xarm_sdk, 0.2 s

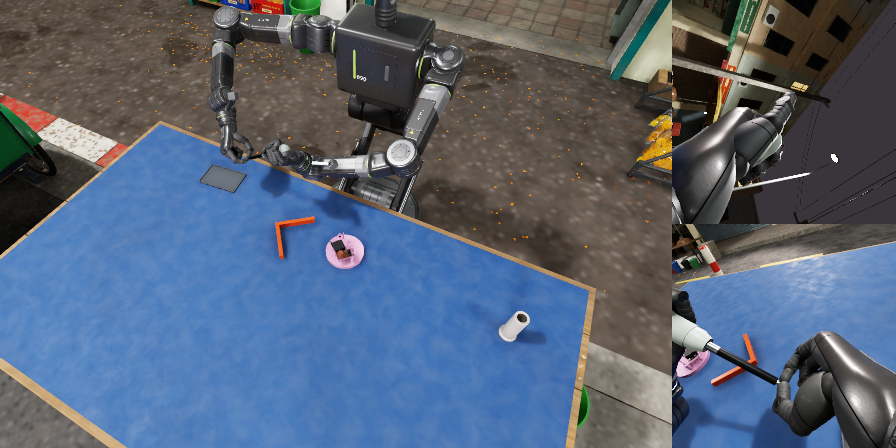R 479 -264 148, -2 77 -64, 99 -5 -9, 0, tips 18 39 106, 19 51 108, 7 45 63, -10 43 56, -22 42 51. L 491 -134 323, -8 -40 91, -100 1 -8, 0, tips 67 -95 79, 21 -43 83, 5 -34 74, -11 -31 69, -28 -42 72. Base. Camera 1176 413 1065, -52 -27 -81, -45 89 -1
right.set_servo_cartesian([478.7, -263.9, 147.9, -171.7, -49.8, 80.9])
right.set_gripper_position(0)
right.move_thumb(17.6, 38.5, 105.9)
right.move_index(19.2, 51.0, 107.9)
right.move_middle(6.7, 44.9, 62.8)
right.move_ring(-9.9, 42.8, 55.8)
right.move_little(-21.6, 41.6, 51.1)
left.set_servo_cartesian([490.8, -134.1, 322.7, -5.0, -23.7, 91.2])
left.set_gripper_position(0)
left.move_thumb(66.7, -94.6, 78.8)
left.move_index(21.2, -43.0, 83.3)
left.move_middle(5.4, -33.8, 73.5)
left.move_ring(-10.6, -31.2, 69.3)
left.move_little(-28.5, -42.3, 71.9)
base.move(0.0, 0.0, 0.0)

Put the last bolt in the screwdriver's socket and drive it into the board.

right.set_servo_cartesian([478.8, -263.7, 148.3, -171.7, -49.8, 80.9])
right.move_thumb(19.7, 43.5, 104.0)
right.move_index(20.0, 46.2, 104.0)
right.move_ring(-10.1, 42.5, 55.8)
right.move_little(-21.0, 40.8, 51.7)
left.set_servo_cartesian([494.5, -135.9, 324.4, -1.0, -24.4, 92.6])
left.move_thumb(63.8, -95.6, 79.7)
left.move_index(21.2, -42.6, 78.7)
left.move_middle(5.4, -35.6, 68.5)
left.move_ring(-11.7, -33.0, 65.3)
left.move_little(-28.7, -43.0, 71.0)
base.move(-0.1, -0.1, 0.0)
